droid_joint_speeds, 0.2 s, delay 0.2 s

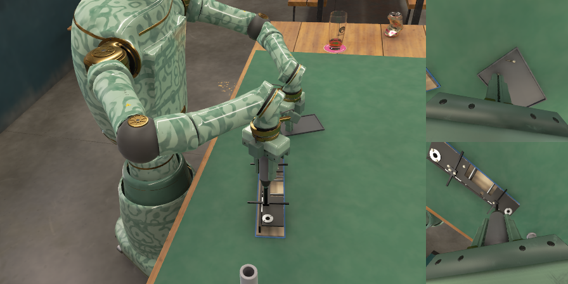R joints 99 57 -94 106 120 -103 22, 485 -288 160, 0 0 -100, 86 -50 0, 33. L joints 74 25 -85 88 98 -100 70, 499 103 16, 0 -1 -100, 41 91 -1, 2. Torso joints 278. Base. Camera 616 -1026 856, -26 74 -62, 96 27 -9

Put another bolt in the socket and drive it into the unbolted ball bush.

[0.23, -0.08, 0.00, 0.04, 0.28, -0.21, 0.21, 0.99, 0.07, 0.17, 0.14, 0.23, 0.17, 0.11, 0.33, 1.00, 0.001, 0.000, 0.000, 0.00]
